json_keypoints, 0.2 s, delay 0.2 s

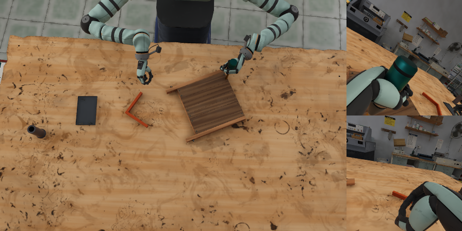R 608 -154 111, 39 44 -81, 86 -49 15, 0, tips 15 33 90, 16 42 91, 6 37 59. L 547 174 172, 14 -97 -18, -99 -16 7, 0, tips 12 -45 98, 19 -40 102, 4 -31 97. Base. Camera 1114 -27 1466, -25 -1 -97, -5 100 1
{"right": {"points": [561.8, -206.4, 208.4, 599.9, -149.0, 109.6, 617.1, -158.8, 112.5], "thumb": [15.2, 33.0, 89.9], "index": [16.1, 42.1, 91.5], "middle": [5.7, 36.8, 58.5]}, "left": {"points": [529.8, 291.0, 193.6, 536.7, 172.7, 172.4, 556.4, 175.8, 171.0], "thumb": [12.5, -44.7, 98.4], "index": [18.8, -40.1, 101.9], "middle": [4.1, -30.6, 97.4]}, "base": [0.0, 0.0, 0.000]}

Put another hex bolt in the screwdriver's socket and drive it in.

{"right": {"points": [562.3, -206.2, 208.4, 600.3, -148.8, 109.6, 617.5, -158.6, 112.5], "thumb": [15.3, 34.0, 89.9], "index": [16.0, 40.8, 90.7]}, "left": {"points": [529.9, 292.3, 186.7, 536.8, 173.7, 167.1, 556.5, 176.8, 165.4], "thumb": [18.3, -55.4, 92.7], "index": [15.8, -29.1, 95.9], "middle": [3.2, -27.9, 95.7]}, "base": [0.0, 0.1, 0.000]}
